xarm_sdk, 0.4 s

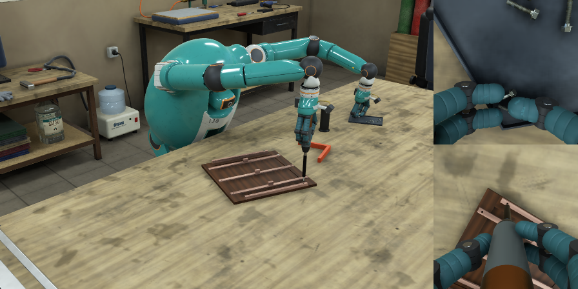R 665 -125 185, 1 1 -100, 22 -98 -1, 21, tips 0 -20 145, 12 17 146, -12 19 145. L 436 591 5, -19 11 -98, 1 -99 -12, 3, tips 0 11 129, 12 -9 130, -12 -10 130. Base. Camera 1507 -1330 813, -66 63 -41, 69 72 -1
right.set_servo_cartesian([664.6, -125.5, 184.6, -179.3, -0.5, 12.5])
right.set_gripper_position(138)
right.move_thumb(0.0, -19.8, 145.0)
right.move_index(11.5, 16.8, 145.7)
right.move_middle(-11.5, 18.8, 145.5)
left.set_servo_cartesian([435.8, 591.0, 5.4, -173.2, 10.6, 2.1])
left.set_gripper_position(20)
left.move_thumb(0.0, 10.6, 129.0)
left.move_index(11.5, -9.3, 130.2)
left.move_middle(-11.5, -9.7, 130.3)
base.move(0.0, 0.0, 0.0)

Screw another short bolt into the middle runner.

right.set_servo_cartesian([664.5, -125.4, 185.6, -179.3, -0.5, 12.5])
right.set_gripper_position(35)
right.move_thumb(0.0, -5.1, 139.5)
right.move_index(11.5, 7.9, 142.7)
right.move_middle(-11.5, 4.4, 139.9)
left.set_servo_cartesian([434.8, 591.1, 1.4, -173.2, 10.5, 2.1])
left.set_gripper_position(23)
left.move_thumb(0.0, 10.7, 129.0)
left.move_index(11.5, -10.2, 130.8)
left.move_middle(-11.5, -9.2, 130.2)
base.move(-0.1, 0.1, 0.0)
